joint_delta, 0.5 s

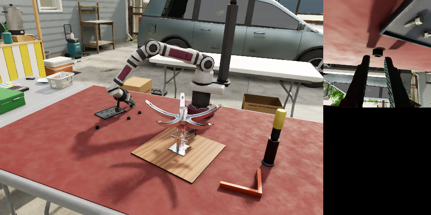R joints 53 68 75 -70 93 122, 94 -395 24, -80 -3 -60, 4 -100 1, 26. Camera 1217 218 557, -86 -32 -40, -36 93 3

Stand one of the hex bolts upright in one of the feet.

R497402527570459420527
